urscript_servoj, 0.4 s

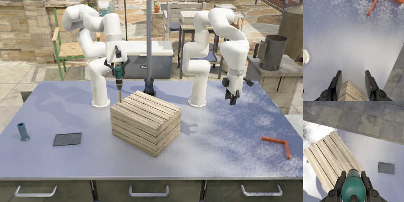R joints 39 -40 -4 133 -13 64 -156, 386 -153 395, 42 11 -90, 26 -97 0, 34. L joints 1 -24 -15 136 -7 67 -91, 401 431 249, 0 0 -100, 98 17 0, 50. Camera 1581 5 976, -85 1 -53, 1 100 0
servoj([0.6817, -0.6956, -0.0723, 2.3137, -0.2227, 1.1088, -2.7296]) # right
rq_move(158) # right
servoj([0.0155, -0.4170, -0.2662, 2.3715, -0.1138, 1.1764, -1.5811]) # left
rq_move(111) # left

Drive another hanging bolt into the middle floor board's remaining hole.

servoj([0.6780, -0.7089, -0.0471, 2.3342, -0.2392, 1.1023, -2.7107]) # right
rq_move(255) # right
